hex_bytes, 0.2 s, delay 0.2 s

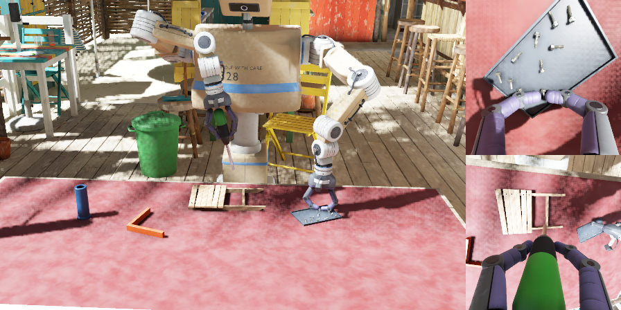R -27 563 1593, 20 98 -1, 98 -20 -5, 28, tips 0 -23 146, 0 22 146. L 307 827 1540, 0 100 0, -95 0 30, 5, tips 0 11 130, 0 -11 130. Base. Camera 828, 0 37 93, 100 0 0

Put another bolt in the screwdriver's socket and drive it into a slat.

800800800800800800E5B800800800800800800800801805800800800FFF8007DA8008008227FE800800800
